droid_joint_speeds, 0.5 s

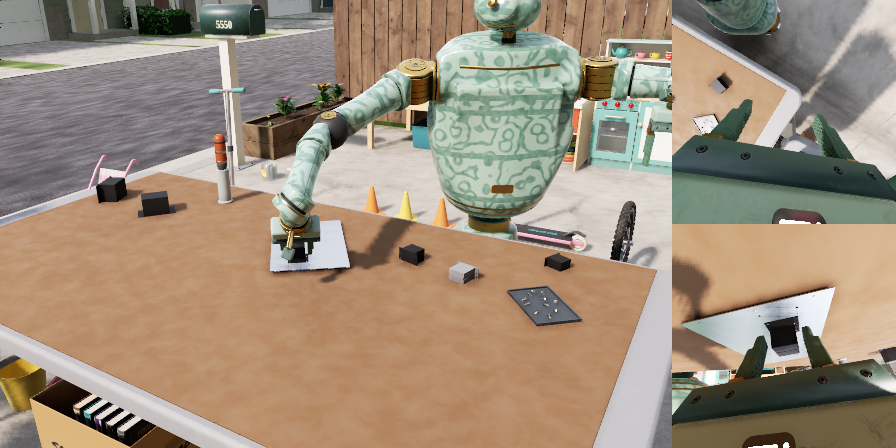R joints 78 50 -85 43 132 -137 -143, 434 -541 46, -60 -7 -80, 12 -99 0, 50. L joints 95 66 -69 118 148 -132 89, 420 308 252, -5 -4 -100, 22 97 -5, 85. Torso joints 270. Base. Camera 1806 -358 662, -93 -6 -37, -5 100 -3

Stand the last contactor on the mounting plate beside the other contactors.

[0.11, 0.28, 0.05, 0.62, 0.08, 0.07, 0.30, 0.55, -0.56, -0.41, 0.29, -0.24, -0.11, 0.02, -1.30, 0.38, 0.000, 0.000, 0.000, 0.000]
